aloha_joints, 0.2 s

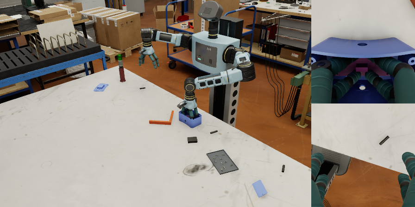R joints 103 57 -80 108 -76 108 -56, 432 -235 212, 0 0 -100, 34 -94 0, 112, tips 19 -64 131, 19 64 131, -19 64 131, -19 -64 131. L joints 100 50 -110 97 -85 76 -46, 498 240 27, 1 0 -100, -1 -100 0, 6, tips 19 11 132, 19 -11 131, -19 -11 131, -19 11 131. Torso joints 563. Base. Camera 1430 1208 929, -50 -70 -51, -79 61 -6
[1.743, 0.880, -1.921, 1.691, -1.487, 1.333, -0.797, 0.05, 0.019, 0.011, 0.132, 0.019, -0.011, 0.131, -0.019, -0.011, 0.131, -0.019, 0.011, 0.131, 1.800, 0.993, -1.395, 1.881, -1.330, 1.878, -0.983, 1.00, 0.019, -0.064, 0.131, 0.019, 0.064, 0.131, -0.019, 0.064, 0.131, -0.019, -0.064, 0.131, 0.563, 0.000, 0.000, 0.000]

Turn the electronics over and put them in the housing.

[1.760, 0.883, -1.912, 1.694, -1.474, 1.356, -0.799, 0.06, 0.019, 0.011, 0.131, 0.019, -0.011, 0.131, -0.019, -0.011, 0.131, -0.019, 0.011, 0.131, 1.800, 0.993, -1.395, 1.881, -1.329, 1.878, -0.983, 1.00, 0.019, -0.065, 0.131, 0.019, 0.064, 0.131, -0.019, 0.064, 0.131, -0.019, -0.064, 0.131, 0.563, 0.000, 0.000, 0.000]
